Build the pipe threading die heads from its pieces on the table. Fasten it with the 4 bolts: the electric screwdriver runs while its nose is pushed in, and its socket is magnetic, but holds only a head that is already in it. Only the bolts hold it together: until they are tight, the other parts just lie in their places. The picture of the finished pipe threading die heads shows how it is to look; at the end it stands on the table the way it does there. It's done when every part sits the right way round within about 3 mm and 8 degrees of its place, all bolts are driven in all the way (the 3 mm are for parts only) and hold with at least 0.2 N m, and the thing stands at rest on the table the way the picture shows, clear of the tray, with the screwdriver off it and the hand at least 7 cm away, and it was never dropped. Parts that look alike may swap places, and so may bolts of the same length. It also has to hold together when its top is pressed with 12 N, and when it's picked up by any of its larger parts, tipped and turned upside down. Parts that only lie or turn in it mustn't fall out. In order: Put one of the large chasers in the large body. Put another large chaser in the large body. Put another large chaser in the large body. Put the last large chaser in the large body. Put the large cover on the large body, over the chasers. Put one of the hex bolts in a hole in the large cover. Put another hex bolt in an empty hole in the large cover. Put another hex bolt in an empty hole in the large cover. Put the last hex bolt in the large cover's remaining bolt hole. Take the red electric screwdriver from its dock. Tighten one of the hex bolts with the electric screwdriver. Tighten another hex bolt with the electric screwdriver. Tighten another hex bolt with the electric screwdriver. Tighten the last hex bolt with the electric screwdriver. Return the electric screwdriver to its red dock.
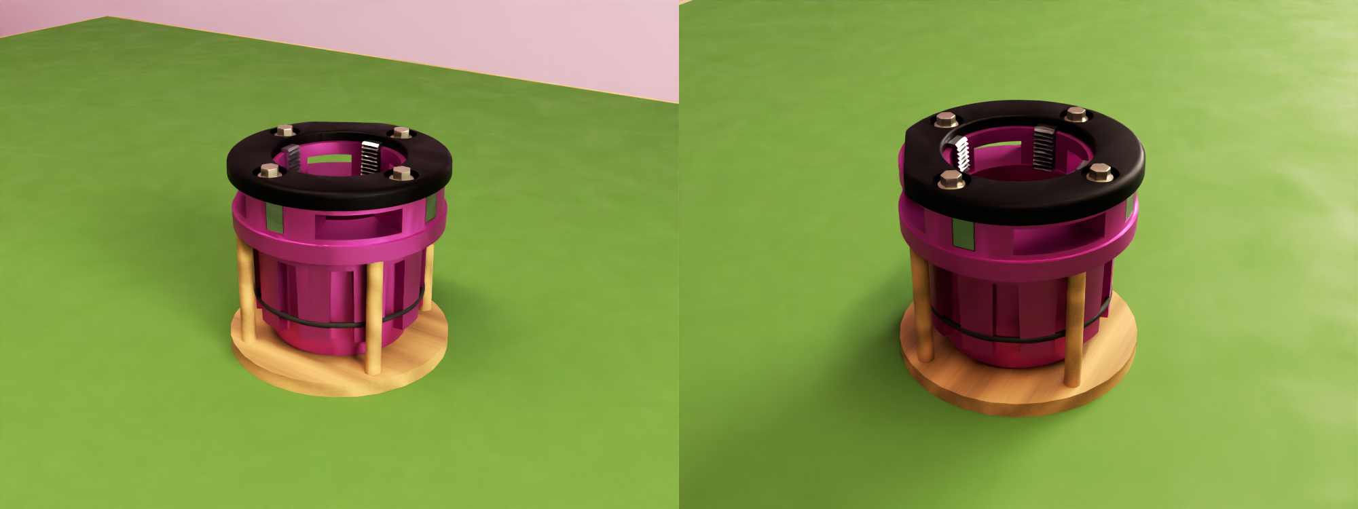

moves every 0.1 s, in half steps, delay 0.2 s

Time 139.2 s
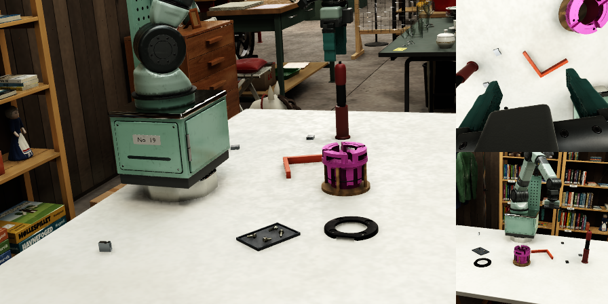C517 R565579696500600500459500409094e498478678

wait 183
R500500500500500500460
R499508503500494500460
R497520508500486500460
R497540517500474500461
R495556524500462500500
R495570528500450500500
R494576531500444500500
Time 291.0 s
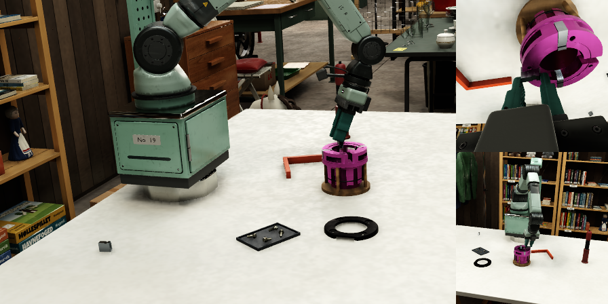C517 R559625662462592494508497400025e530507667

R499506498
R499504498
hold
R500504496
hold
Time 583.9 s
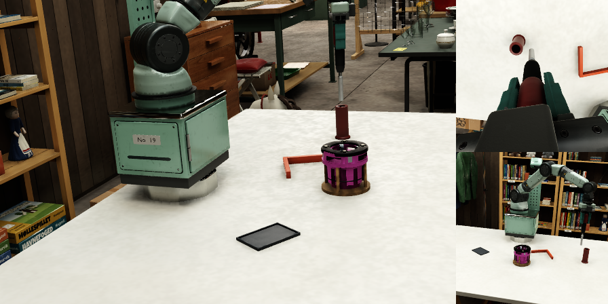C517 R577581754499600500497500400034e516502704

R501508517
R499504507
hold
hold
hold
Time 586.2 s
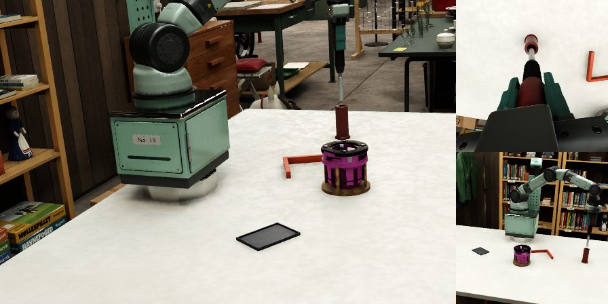C517 R578584762500600499503499400034e518509710

R500518496
R499520498
R500520500
R501524502
R499526503
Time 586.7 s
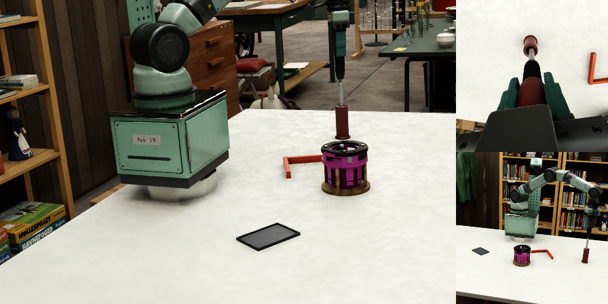C517 R578588762500600499503499400034e519510710

R498530501
R499532498
R499536498
R501538502
R501540502
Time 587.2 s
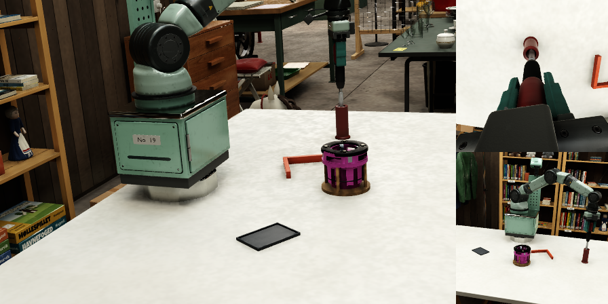C517 R578597762500600499503499400034e520512711

R501538502
R498532501
R496526502
R497520499
R501516497
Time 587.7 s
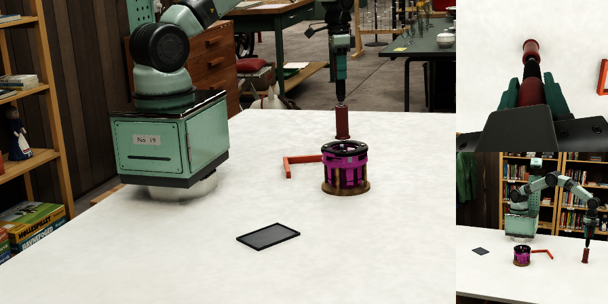C517 R578607762500600499503499400034e522517712

R502512499
R502510499
R500508500
R502508499
R499506498
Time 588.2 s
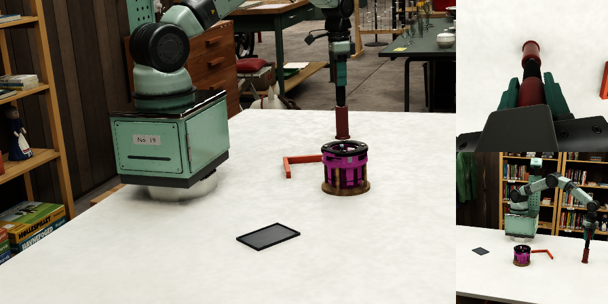C517 R578611762500600500503500400034e522519713

hold
hold
hold
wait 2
R499502498499500503528
hold
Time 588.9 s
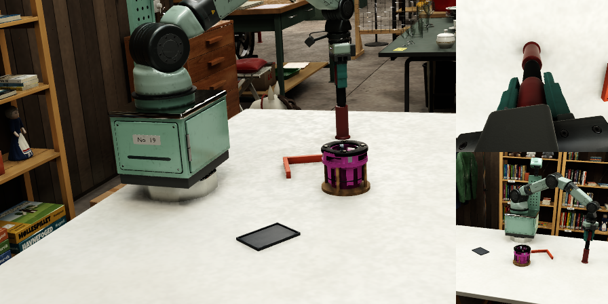C517 R578612762501600500503500400034e523519713

hold
hold
hold
hold
hold
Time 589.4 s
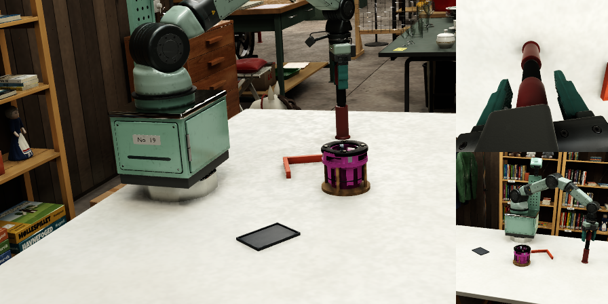C517 R578613762500600500503500400062e523519713

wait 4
R500498500
R500492500
R499484498
R499476498
R499464498
R498448501
R498430501
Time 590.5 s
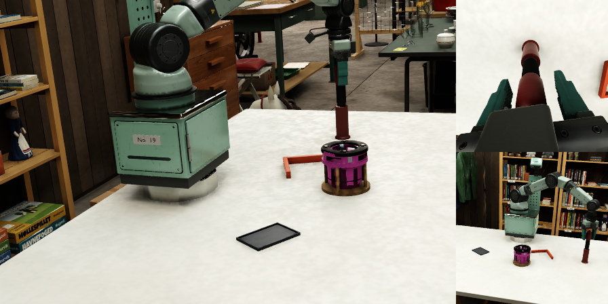C517 R578609762500600500503500400062e522518712

R499422503
R501420502
R502430499
R502448499
R500462500
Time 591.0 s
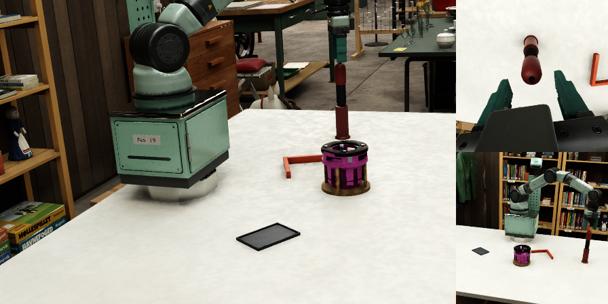C517 R578591762500600500503500400062e519511710

R500478500
R500490500
hold
hold
hold
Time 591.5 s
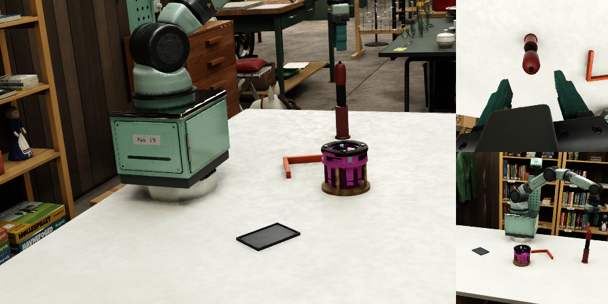C517 R578584762500600500503500400062e518508710

hold
hold
hold
hold
hold
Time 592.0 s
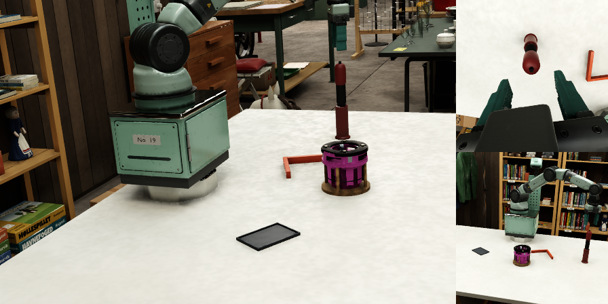C517 R578584762500600500503500400062e518508710

hold
hold
hold
hold
hold
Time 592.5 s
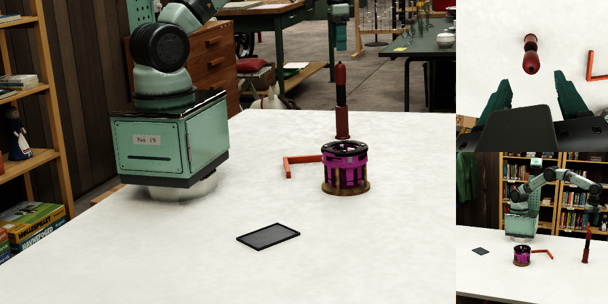C517 R578584762500600500503500400062e518508710

done
